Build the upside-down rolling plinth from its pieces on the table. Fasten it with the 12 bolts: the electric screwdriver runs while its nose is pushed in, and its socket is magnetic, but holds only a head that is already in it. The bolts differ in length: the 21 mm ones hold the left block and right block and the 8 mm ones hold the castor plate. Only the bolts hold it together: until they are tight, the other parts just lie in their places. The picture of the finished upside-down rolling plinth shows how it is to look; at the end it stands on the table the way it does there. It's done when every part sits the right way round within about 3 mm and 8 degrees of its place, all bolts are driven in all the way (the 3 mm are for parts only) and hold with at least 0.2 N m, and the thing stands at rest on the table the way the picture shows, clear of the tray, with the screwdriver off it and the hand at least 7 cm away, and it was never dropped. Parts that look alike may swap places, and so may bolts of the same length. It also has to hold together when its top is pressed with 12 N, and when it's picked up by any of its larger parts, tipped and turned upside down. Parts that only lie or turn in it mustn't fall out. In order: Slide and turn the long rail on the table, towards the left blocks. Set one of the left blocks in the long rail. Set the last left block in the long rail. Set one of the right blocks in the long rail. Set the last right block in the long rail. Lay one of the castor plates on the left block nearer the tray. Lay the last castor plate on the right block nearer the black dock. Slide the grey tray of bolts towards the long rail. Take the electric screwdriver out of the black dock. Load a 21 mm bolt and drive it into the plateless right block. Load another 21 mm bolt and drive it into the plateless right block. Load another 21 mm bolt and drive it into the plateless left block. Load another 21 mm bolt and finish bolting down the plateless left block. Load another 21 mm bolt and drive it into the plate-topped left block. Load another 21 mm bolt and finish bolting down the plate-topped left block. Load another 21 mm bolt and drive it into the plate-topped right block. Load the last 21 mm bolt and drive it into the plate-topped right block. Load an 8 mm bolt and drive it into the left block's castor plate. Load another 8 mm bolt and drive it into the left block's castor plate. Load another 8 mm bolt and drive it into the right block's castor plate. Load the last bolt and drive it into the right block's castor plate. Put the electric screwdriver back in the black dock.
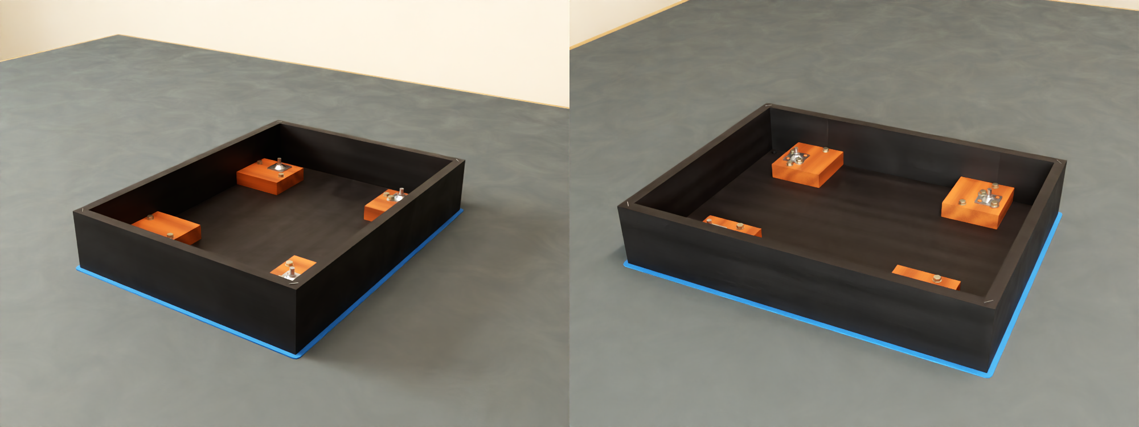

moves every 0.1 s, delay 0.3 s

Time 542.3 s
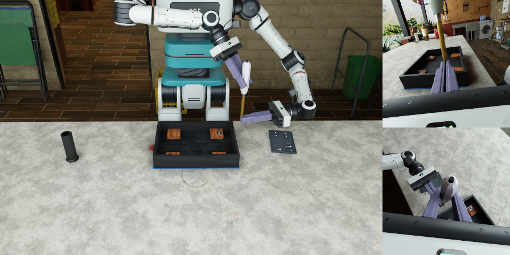C534 R551628520551576461439500421028e441571547 L548666522401511488488499599002e615639602

R499500499500515500500 L500498499499485501500
R499500499500517500500 L501499499499484501500
R499500500500517499500 L501499499500483501500
R498500500500517499500 L500499499500483501500
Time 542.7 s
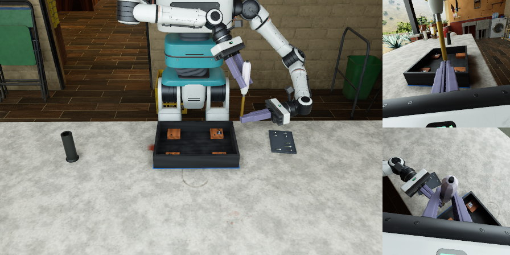C534 R551628520545577454429500430028e444569547 L548666522404511474474499596001e618639610

R498500500500516500500 L500499500500484501500
R500501500500513500500 L500499500500487501500
R500501500500509500500 L500499499500491500500
R499501500500505500500 L500499500499496500500
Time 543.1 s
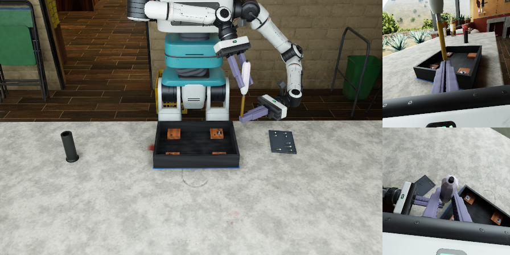C534 R550628519532576444413500451028e453567549 L548666522414511450450499586002e620639625

L500499500
hold
hold
hold
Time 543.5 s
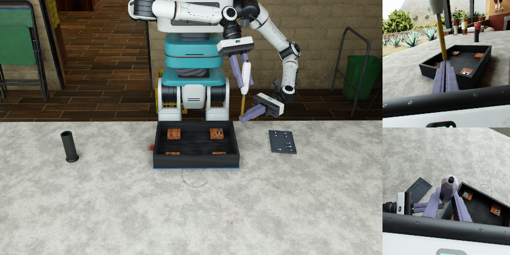C534 R550628519525576440407500462028e459566550 L549666522421511440440499580001e619639633

hold
hold
hold
hold
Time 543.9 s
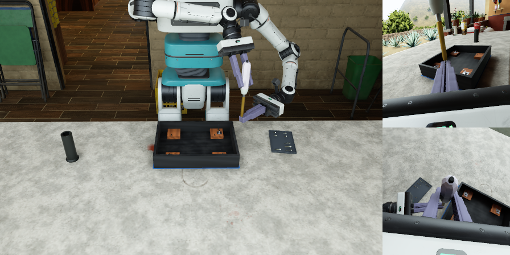C534 R550628519525576440408500462028e459566550 L549666522420511441440499580002e619639632

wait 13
R500500500500498500500 L500499500500501501500
R501500501500495500500 L500499500500505501500
R501500500500491500500 L499500500500509500500
R501500500501487500500 L499500500500513500500
R501500501501485500500 L500499500500515500500
R502500501500483500500 L500499500500517500500
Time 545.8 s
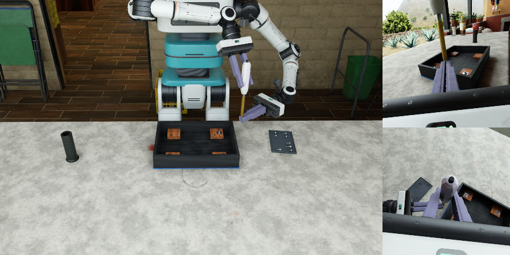C534 R550628519527576441409500459028e457566550 L549666522418510443443499582002e619639631

R501500501500482500500 L500500501500517500500
R501500501501483500500 L499499501500517500500
R501500501501485500500 L499499501500515500500
R501501501500488500500 L499499501500512500500
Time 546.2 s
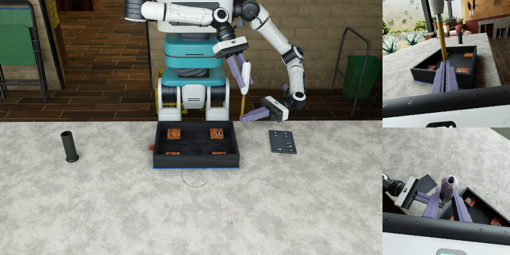C534 R551628520541576450423500436028e446568548 L549666522406510467467499594001e618639614

R500501500500492500500 L499500501500507500500
R500501500 L499499500500503500500
L500499500
hold
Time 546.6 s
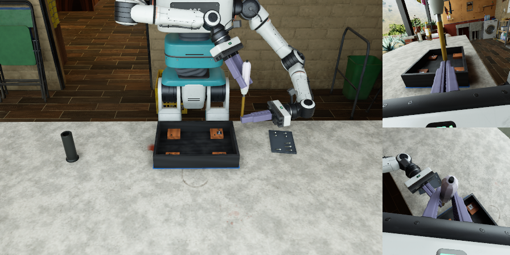C534 R551628520550576459437500423028e442570547 L549666522402510486486499599001e615639604

hold
hold
hold
hold
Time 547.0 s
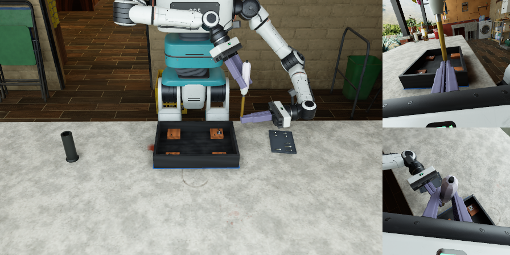C534 R551628520551576461439500421028e441570547 L548666522401511489489499599001e615639602

hold
hold
hold
hold
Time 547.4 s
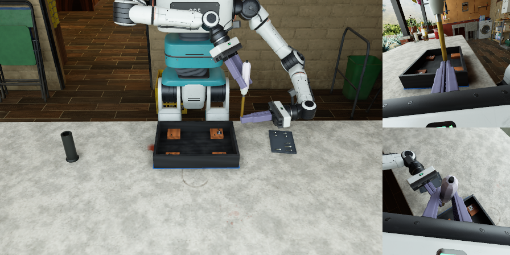C534 R551628520551576461439500421028e441570547 L548666522401511489488499599001e615639602

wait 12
R500499500
R500497500
R500495500
R500495500
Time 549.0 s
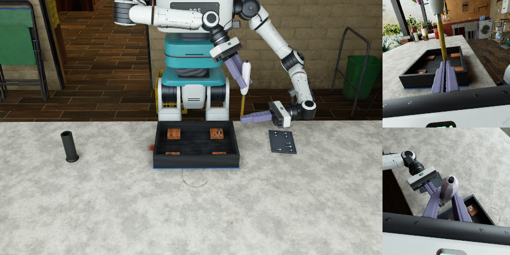C534 R551628520551576461439500421028e441570547 L548666522401511489488499599002e615639602

R500494500
R501495499500500500500
L500501501
R500498500
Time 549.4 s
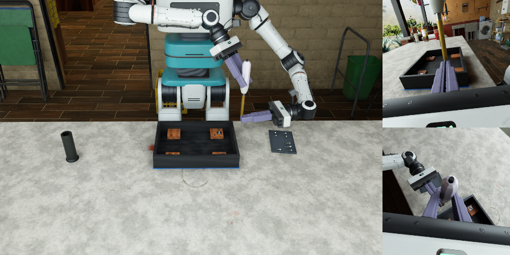C534 R551627520551576461439500421028e441570547 L548665522401510489488499599002e615639602

hold
hold
hold
hold
